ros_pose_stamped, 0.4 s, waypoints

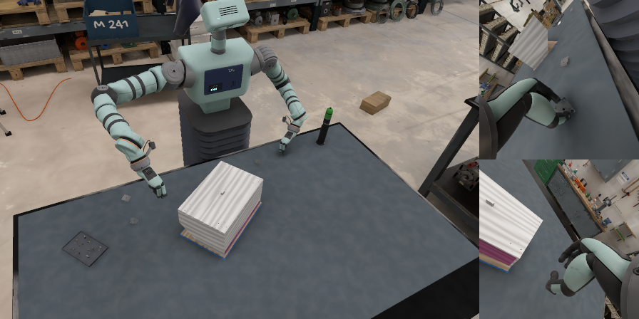R 542 -440 272, -1 0 -100, 94 34 0, 12, tips 15 22 91, 14 57 91, 5 37 62. L 280 265 13, 5 -7 -100, -53 84 -9, 5, tips 13 -28 103, 13 -53 104, 5 -37 55. Base. Camera 1308 -540 1151, -64 34 -69, 43 90 5
right_pose: {position: {x: 0.5421, y: -0.4396, z: 0.2723}, orientation: {x: -0.573, y: -0.820, z: 0.001, w: 0.003}}
right_gripper: {position: 0.0118}
right_thumb: {thumb_x: 0.0145, thumb_y: 0.0224, thumb_z: 0.0908}
right_index: {index_x: 0.0145, index_y: 0.0571, index_z: 0.0911}
right_middle: {middle_x: 0.0055, middle_y: 0.0366, middle_z: 0.0625}
left_pose: {position: {x: 0.2801, y: 0.2646, z: 0.0126}, orientation: {x: -0.277, y: 0.960, z: -0.041, w: 0.013}}
left_gripper: {position: 0.0049}
left_thumb: {thumb_x: 0.0133, thumb_y: -0.0276, thumb_z: 0.1033}
left_index: {index_x: 0.0134, index_y: -0.0530, index_z: 0.1045}
left_middle: {middle_x: 0.0055, middle_y: -0.0371, middle_z: 0.0549}
base: {forward: 0.0000, left: 0.0000, turn_left: 0.000}

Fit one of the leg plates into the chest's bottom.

right_pose: {position: {x: 0.5422, y: -0.4393, z: 0.2723}, orientation: {x: -0.573, y: -0.820, z: 0.002, w: 0.002}}
right_gripper: {position: 0.0121}
right_thumb: {thumb_x: 0.0146, thumb_y: 0.0225, thumb_z: 0.0912}
right_index: {index_x: 0.0150, index_y: 0.0572, index_z: 0.0912}
right_middle: {middle_x: 0.0055, middle_y: 0.0366, middle_z: 0.0626}
left_pose: {position: {x: 0.2765, y: 0.2716, z: 0.0115}, orientation: {x: -0.274, y: 0.952, z: -0.131, w: 0.040}}
left_gripper: {position: 0.0000}
left_thumb: {thumb_x: 0.0133, thumb_y: -0.0311, thumb_z: 0.1023}
left_index: {index_x: 0.0143, index_y: -0.0474, index_z: 0.1032}
left_middle: {middle_x: 0.0055, middle_y: -0.0369, middle_z: 0.0561}
base: {forward: -0.0001, left: -0.0001, turn_left: 0.000}
